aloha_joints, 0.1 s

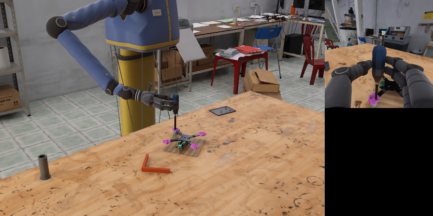R joints 48 81 -99 107 36 10 158, 710 -455 209, 83 54 -14, 54 -84 0, 28, tips 0 -27 176, 15 24 178, -15 24 178. Torso joints 826. Base. Camera 1926 -1694 893, -67 64 -38, 69 72 0
[0.832, 1.411, -1.733, 1.875, 0.635, 0.183, 2.758, 0.18, 0.000, -0.027, 0.176, 0.015, 0.024, 0.178, -0.015, 0.024, 0.178, 0.826, 0.000, 0.000, 0.000]

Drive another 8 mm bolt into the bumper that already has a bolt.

[0.827, 1.406, -1.734, 1.871, 0.642, 0.185, 2.756, 0.09, 0.000, -0.004, 0.168, 0.015, 0.005, 0.172, -0.015, 0.005, 0.171, 0.826, 0.000, 0.000, 0.000]
